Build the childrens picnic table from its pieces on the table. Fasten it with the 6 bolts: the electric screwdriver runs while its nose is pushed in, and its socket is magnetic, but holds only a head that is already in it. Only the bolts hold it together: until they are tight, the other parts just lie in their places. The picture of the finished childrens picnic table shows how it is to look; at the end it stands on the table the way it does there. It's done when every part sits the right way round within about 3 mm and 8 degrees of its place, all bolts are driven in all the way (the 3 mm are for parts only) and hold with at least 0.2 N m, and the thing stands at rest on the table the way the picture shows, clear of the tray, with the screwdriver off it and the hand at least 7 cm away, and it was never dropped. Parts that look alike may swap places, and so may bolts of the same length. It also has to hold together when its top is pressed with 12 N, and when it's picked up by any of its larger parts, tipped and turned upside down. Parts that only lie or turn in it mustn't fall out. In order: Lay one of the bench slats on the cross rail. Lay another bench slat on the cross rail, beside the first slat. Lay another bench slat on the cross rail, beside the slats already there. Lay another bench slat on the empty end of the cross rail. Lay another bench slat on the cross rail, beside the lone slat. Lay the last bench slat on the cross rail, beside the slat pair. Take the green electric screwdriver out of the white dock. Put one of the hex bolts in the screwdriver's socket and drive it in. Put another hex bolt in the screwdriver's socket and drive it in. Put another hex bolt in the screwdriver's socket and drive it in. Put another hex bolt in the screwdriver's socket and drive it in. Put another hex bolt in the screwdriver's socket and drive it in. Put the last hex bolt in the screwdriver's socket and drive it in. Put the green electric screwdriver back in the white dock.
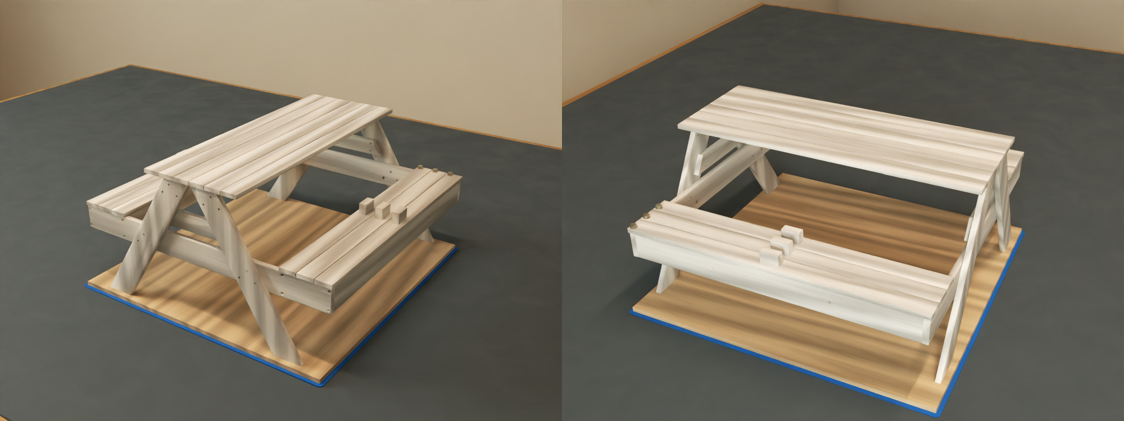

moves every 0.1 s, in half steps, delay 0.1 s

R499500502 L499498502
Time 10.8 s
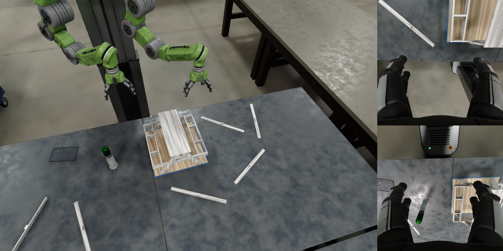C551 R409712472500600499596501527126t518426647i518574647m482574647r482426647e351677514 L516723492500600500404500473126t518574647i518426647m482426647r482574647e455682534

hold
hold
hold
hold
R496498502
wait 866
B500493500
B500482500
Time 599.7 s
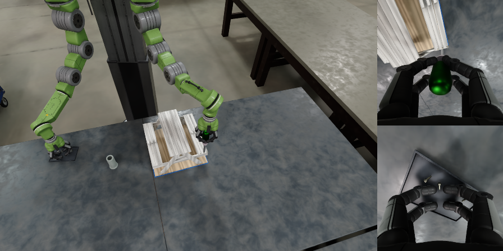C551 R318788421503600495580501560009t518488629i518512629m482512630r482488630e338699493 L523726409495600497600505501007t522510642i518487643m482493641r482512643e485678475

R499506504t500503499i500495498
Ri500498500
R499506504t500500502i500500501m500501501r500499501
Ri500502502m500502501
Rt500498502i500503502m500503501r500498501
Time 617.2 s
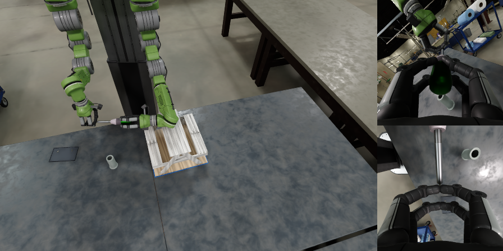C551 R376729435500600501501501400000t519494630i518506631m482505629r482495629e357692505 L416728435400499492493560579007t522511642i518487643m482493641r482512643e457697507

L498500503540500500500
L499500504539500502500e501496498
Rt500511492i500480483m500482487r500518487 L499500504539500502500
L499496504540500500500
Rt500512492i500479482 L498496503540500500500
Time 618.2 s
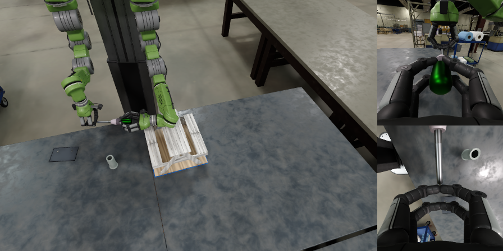C551 R376729435500600501501501400000t519494630i518506631m482505629r482495629e357692505 L416728435400503494494494600007t522511642i518487643m482493641r482512643e457694506

Rt500506496i500486489m500489493r500511493
Rt499507496m500488493r500512493
Ri501485488m500487492r500513492
Rt500508495i501484487m500486491
Rr500514491
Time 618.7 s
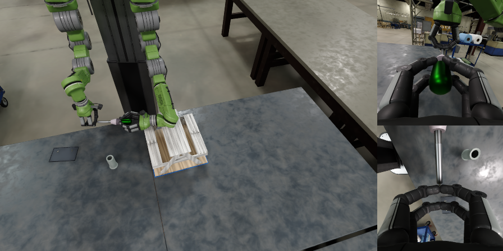C551 R376729435500600501501501400000t518494630i518506631m482505630r482495630e357692505 L416728435400503494494489599007t522511642i518487643m482493641r482512643e457694506

Rt500509495i501483486m500485490r500515490
Rt500509494i501482485m500484489r500516489
Rt500510494
Rt500510493i501481483m500483488r500517488
Rt500511493i501480483m500482488
Ri501479482m500482487r500518487
Rt500512492m500481486r500519486
Ri501478481
hold
Rm500480486
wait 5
Ri501478480r500520485
Ri501478480
Ri501478480
Ri501478480
Ri501478480
Ri501478480
Ri501478480
Ri501478480
Ri501478480
Ri501478480
Ri501478480
Ri501478480
Ri501478480
Ri501478480
Ri501478480
Ri501478480
Ri501478480
Ri501478480
Ri501478480
hold
hold
hold
hold
Rt500509495i501483487m500485491r500515491
Rt500503499i500494497m500495498r500505498
Rt500499500i500501500m500500501r500500501
Rt500498500m500501500r500499500
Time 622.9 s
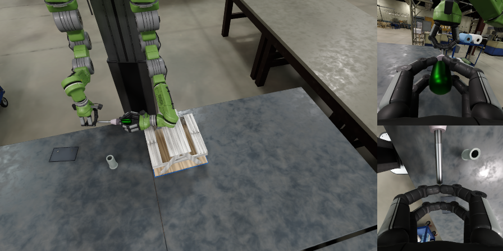C551 R376729435500600501501501400000t518494630i518506631m482505630r482495630e357692505 L416728435400503494494489599007t522511642i518487643m482493641r482512643e457694506

Rt500497500i500502500m500501499r500499499
Rt500497500i500503500m500502499r500498499
Rt500497500i500505500m500503499r500497499
Ri500503500
Ri500502500m500503500r500497500
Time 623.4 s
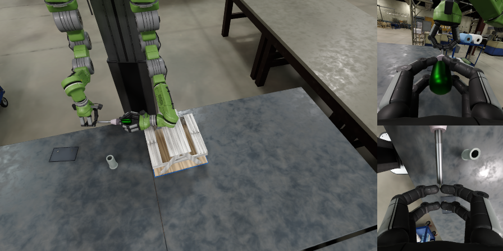C551 R376729435500600501501501400003t518490631i518509631m482508630r482492630e357692505 L416728435400503494494489599007t522511642i518487643m482493641r482512643e457694506

Rt500499500i500501500
Rt500497500i500503500m500504501r500496501
Rt500496500i500503500m500504500r500496500
Rt500497500i500503500m500503500r500497500
hold
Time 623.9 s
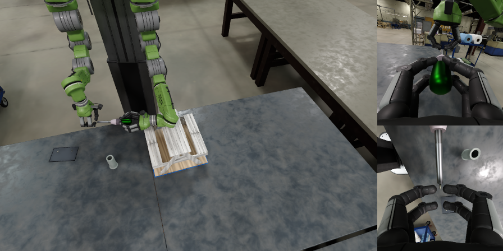C551 R376729435500600501501501400011t518486631i518513631m482513630r482487630e357692505 L416728435400503494494489599007t522511642i518487643m482493641r482512643e457694506

L500498503
R498498503 L505498504
R494498501 L510498503
R492498501e498492503 L516496502
R489498502 L522496501
R488498503 L528496503e511508496
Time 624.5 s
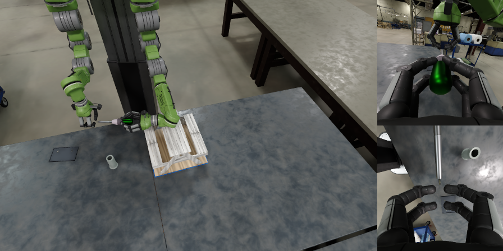C551 R375729435500600501501501400013t518486630i518515631m482514630r482486630e357691505 L418728435400503494494489599007t522511642i518487643m482493641r482512643e458694505

R486500502500496500500t500501500i500499500m500499500r500501500e495494504 L530498500497500498500
R484502501500482500500 L528494489487500490500e510510493
R482508501500468500500 L524492478475502484500
R476520502499452502500 L523494472468504476500
R473518500497442500500 L522486467463504472500
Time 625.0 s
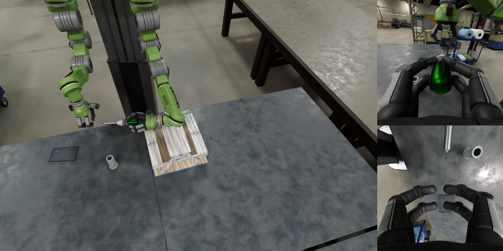C551 R372730435499600501512501401011t518486630i518514631m482513630r482487630e356690506 L426728433401509494494498600007t522511642i518487643m482493641r482512643e460695503

R467522500499438502500 L524488468464506471500
R466522499499438502500e491494508 L524488471466508469500
R466522502499438502500 L524488471467508468500
R466520502499436502500 L522488471467510468500
R468522503499436502500 L520492473470512467500
